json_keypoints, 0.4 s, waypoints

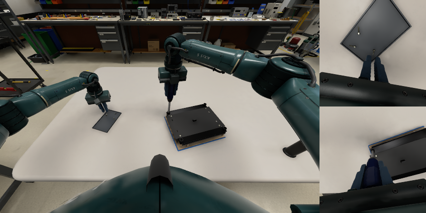R 534 -50 957, 0 1 -100, 17 -99 -1, 29. L 572 327 800, 0 -1 -100, -23 97 0, 9. Base. Head 0 45. Camera 110 0 1289, 71 0 -71, 0 -100 0
{"right": {"points": [533.7, -51.3, 1076.8, 530.0, -26.4, 956.9, 538.3, -74.3, 956.6]}, "left": {"points": [572.2, 327.2, 919.9, 568.5, 340.8, 799.9, 575.2, 312.3, 800.0]}, "base": [0.0, 0.0, 0.000], "head": [0.000, 0.786]}

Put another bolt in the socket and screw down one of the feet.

{"right": {"points": [533.7, -51.5, 1069.7, 531.8, -40.8, 949.8, 535.2, -60.7, 949.6]}, "left": {"points": [572.8, 327.2, 919.4, 568.9, 340.9, 799.4, 575.7, 312.1, 799.5]}, "base": [0.0, -0.1, 0.000], "head": [0.002, 0.786]}
